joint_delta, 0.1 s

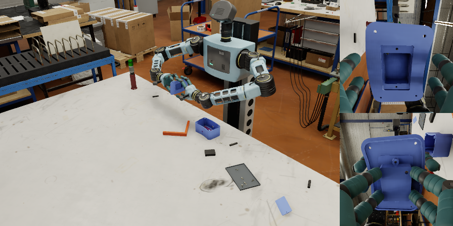R joints 60 56 -73 109 -15 39 -94, 444 -11 190, 0 100 -1, 0 -1 -100, 33, tips 18 -25 130, 19 24 131, -19 24 130, -19 -25 131. L joints 87 56 -106 107 13 43 -116, 444 18 190, -2 -100 1, -1 1 100, 93, tips 19 55 131, 19 -55 131, -19 -55 131, -19 55 131. Torso joints 568. Base. Camera 1398 1230 929, -50 -70 -51, -79 61 -6

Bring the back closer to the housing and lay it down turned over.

R500500500500501500500485t500508498i501485496m501484494r501517495 L497494503500502494498499t500501499i500500500m500500500r500500500 B500500500
